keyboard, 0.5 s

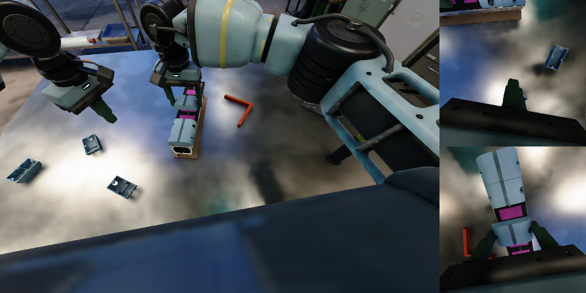R -108 327 365, 0 100 0, -100 0 7, 76. L -303 305 278, 1 100 0, -36 1 -93, 0. Base. Camera 1217, 0 85 52, 100 0 0

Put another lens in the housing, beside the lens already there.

R> a2 f16 s17 x9
